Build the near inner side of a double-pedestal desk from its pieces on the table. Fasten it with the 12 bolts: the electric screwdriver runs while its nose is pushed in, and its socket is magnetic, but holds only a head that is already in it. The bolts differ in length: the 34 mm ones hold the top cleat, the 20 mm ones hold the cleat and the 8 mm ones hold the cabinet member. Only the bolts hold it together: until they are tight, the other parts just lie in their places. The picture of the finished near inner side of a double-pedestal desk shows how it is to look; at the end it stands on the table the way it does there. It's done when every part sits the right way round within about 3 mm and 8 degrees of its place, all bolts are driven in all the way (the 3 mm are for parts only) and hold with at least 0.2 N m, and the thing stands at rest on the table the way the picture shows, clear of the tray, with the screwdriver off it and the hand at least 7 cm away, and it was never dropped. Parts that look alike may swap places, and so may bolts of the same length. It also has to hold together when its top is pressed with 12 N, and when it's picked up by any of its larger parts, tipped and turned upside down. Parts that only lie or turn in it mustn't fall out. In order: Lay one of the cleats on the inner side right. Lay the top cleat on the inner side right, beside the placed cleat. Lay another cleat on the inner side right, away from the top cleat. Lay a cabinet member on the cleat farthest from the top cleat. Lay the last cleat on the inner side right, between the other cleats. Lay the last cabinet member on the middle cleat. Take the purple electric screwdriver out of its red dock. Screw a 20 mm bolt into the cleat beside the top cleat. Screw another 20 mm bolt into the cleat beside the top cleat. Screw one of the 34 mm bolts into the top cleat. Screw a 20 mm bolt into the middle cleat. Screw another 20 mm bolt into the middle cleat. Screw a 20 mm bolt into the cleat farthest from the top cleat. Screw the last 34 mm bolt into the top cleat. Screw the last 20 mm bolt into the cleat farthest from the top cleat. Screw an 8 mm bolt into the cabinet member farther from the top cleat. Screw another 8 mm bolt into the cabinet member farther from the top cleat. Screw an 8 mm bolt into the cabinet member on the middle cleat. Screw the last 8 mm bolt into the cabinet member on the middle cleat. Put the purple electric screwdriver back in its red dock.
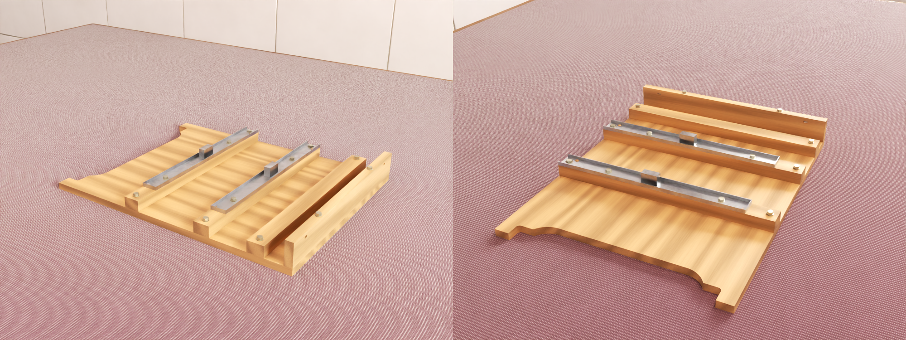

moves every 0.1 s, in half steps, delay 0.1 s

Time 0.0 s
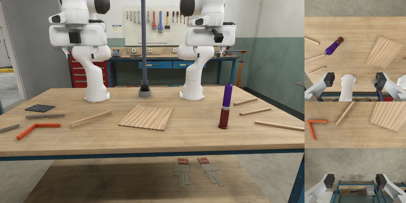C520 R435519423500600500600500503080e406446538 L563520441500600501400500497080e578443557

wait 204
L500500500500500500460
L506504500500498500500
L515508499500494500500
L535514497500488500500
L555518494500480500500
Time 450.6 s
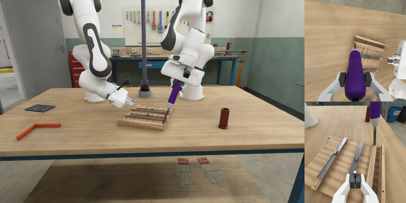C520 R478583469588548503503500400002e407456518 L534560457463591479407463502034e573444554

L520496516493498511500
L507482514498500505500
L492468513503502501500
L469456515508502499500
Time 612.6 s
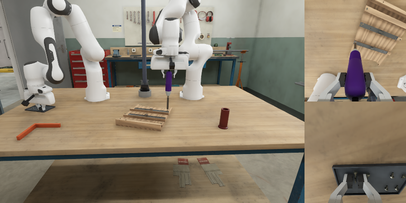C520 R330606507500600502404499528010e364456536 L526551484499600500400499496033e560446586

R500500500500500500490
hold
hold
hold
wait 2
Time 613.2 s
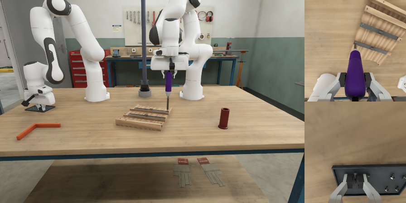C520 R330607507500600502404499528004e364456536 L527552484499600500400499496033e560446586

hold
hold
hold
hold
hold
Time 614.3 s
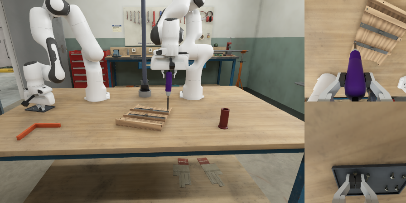C520 R330606506499600503404499528002e360456540 L527552485499600500400499496033e566444582

hold
R500500500 L500498500
hold
hold
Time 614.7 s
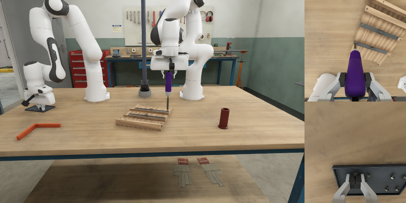C520 R330606507500600502404500528002e360457541 L526552484499600500400499496033e566444582

hold
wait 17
R500498500
R500494500 L500500500
R502484499 L500504500
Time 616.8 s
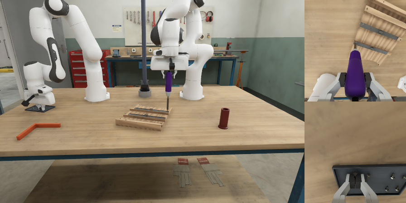C520 R330606507500600502404500528002e360456541 L526552484499600500400499496033e566444582

R502474499500502500500 L500510500
R509466495502508499500 L500512500
R517464494506514498500 L500512500
R531470492508522497500 L500510500
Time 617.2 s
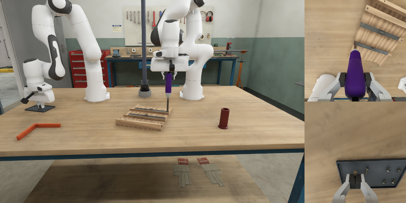C520 R331601506500600502405500532002e367452545 L526554484499600500400499496033e566444580

R541480490509528495500 L500508500
R549486488511532494500 L501510502
R549486488511534496500
R549486490512536498500 L501508502
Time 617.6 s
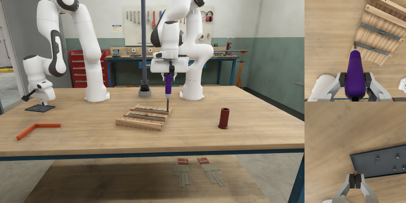C520 R339597504504600508413500549002e373449545 L526555484499600500400499496033e566444579

R549486490514536497500
R549484490514534497500
R547484490512534498500
R547484488512534498500 L500508500
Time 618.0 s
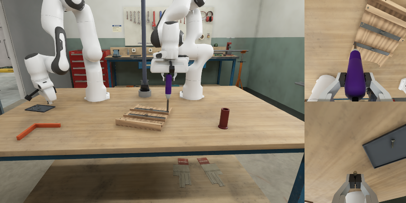C520 R350593502509598516431494572002e383446545 L526555484499600500400499496033e566444579

R549486488515534499500
R550488485515534499500
R549490488515534499500 L501508502
R549490488515532501500
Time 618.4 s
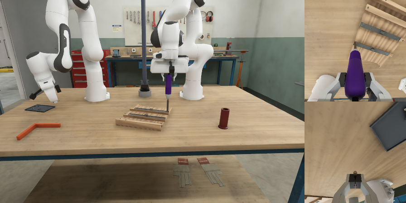C520 R359591500513597522449487585002e387445545 L526556484499600500400499496033e566444579

R549490490515532501500
R549492490516534503500
R551492487516534503500 L501508502
R551494487516532503500
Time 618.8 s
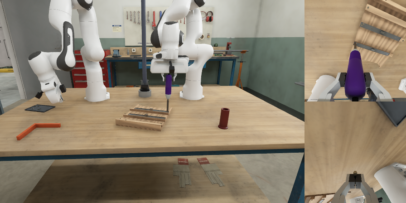C520 R371589497518594530476475594002e392445544 L526556484499600500400499496033e566444579

R550494485516532503500 L503508501
R549494488518532504500
R549492488518532504500 L501508502
R549492488516530505500
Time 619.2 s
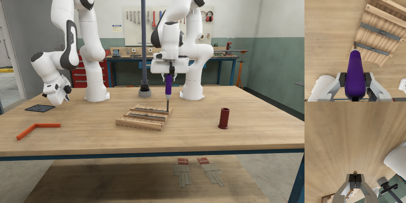C520 R380587495522591536497464593002e393445543 L527556484498600500400498496033e566444578

R549494490517530507500 L501510502
R551494489519530506500
R551494487519532506500
R548492486520532508500
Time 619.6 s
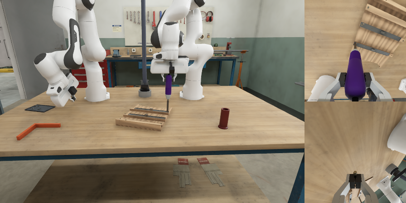C520 R391586492526587542520453586002e393446541 L526556484499600500400499496033e566444578

R548492486520530508500 L500508500
R548494486520528508500
R549496488520528508500 L501508502
R549498488520528510500
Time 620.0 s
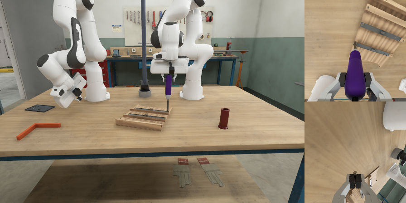C520 R402584489531582548544442569002e392447536 L526556484499600501400499496033e566444578

R550498485521528512500 L501508502
R550500485523528511500
R551502487523528511500e481514470
R551502487523528511500 L501508502
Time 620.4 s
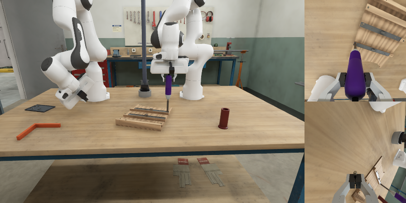C520 R413584486535576554562438548002e390450530 L526556484499600500400499496033e566444578

R548500486521526512500
R548500486521526512500 L501510502
R549500488523526513500
R549500490523524513500
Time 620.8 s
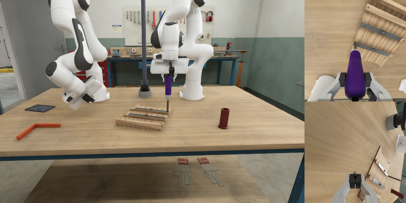C520 R423584483539571559575439524002e388453524 L526557484499600500400499496033e566444578

R549502490523524513500 L501510502
R549502490524524515500
R549500490524524515500
R548498486524522515500
